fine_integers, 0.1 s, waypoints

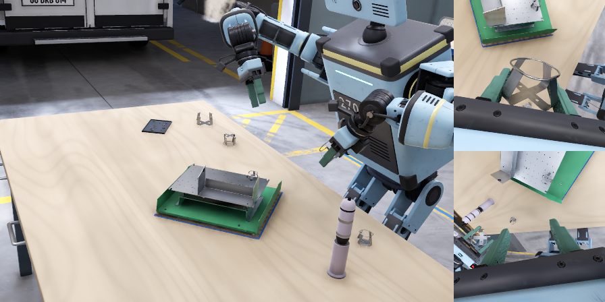R 424 -107 1076, -10 48 -87, -23 -86 -45, 66. L 365 194 1008, 8 -54 -84, -95 -30 11, 64. Base. Camera 1233 1178 1546, -45 -81 -39, -89 46 6
42385,-10713,107566,-26299,2809,2076,6634,36470,19410,100806,21831,-15440,5391,6374,0,0,0

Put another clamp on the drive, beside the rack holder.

43115,-7920,108216,-25395,4153,2753,6634,37520,16896,101204,22066,-15310,5213,5785,-27,-9,-1
